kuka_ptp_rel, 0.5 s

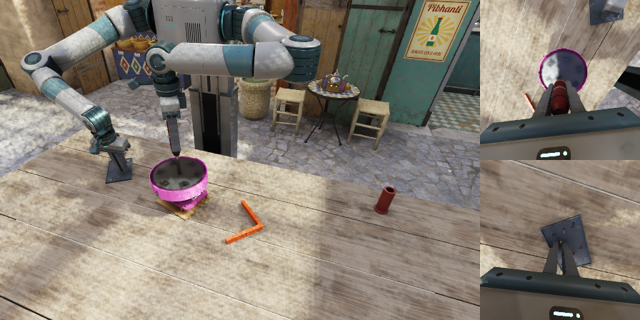R joints 68 33 -100 105 -103 79 67, 469 -146 17, -21 -3 -98, 13 -99 0, 10. L joints 88 40 -90 116 -91 89 22, 535 167 249, -1 -1 -100, -82 -57 1, 30. Torso joints 766. Base. Camera 1125 578 698, -76 -26 -59, -33 94 2

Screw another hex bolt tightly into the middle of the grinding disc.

R: PTP_REL {A1 -0.01, A2 -0.01, A3 0.02, A4 -0.06, A5 0.09, A6 0.01, A7 -0.07}
R: GRIP(1.3)
L: PTP_REL {A1 -0.12, A2 0.15, A3 -0.04, A4 0.04, A5 -0.14, A6 -0.07, A7 -0.10}
L: GRIP(19.6)
